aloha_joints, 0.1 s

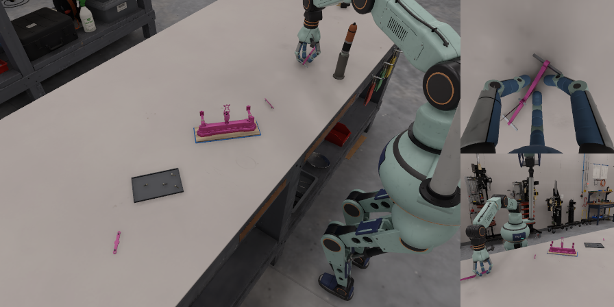R joints 33 65 49 6 59 -43, 543 -371 16, 0 0 -100, 99 13 0, 27, tips 0 -22 146, 18 11 146, -19 11 146. Torso joints 253. Base. Camera -13 905 836, 42 -55 -73, -80 -60 -1
[0.572, 1.130, 0.853, 0.099, 1.026, -0.748, 0.19, 0.000, -0.022, 0.146, 0.018, 0.011, 0.146, -0.019, 0.011, 0.146, 0.253, 0.000, 0.000, 0.000]

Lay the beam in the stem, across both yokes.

[0.571, 1.139, 0.847, 0.099, 1.022, -0.748, 0.19, 0.000, -0.022, 0.147, 0.019, 0.011, 0.147, -0.019, 0.011, 0.147, 0.253, 0.000, 0.000, 0.000]
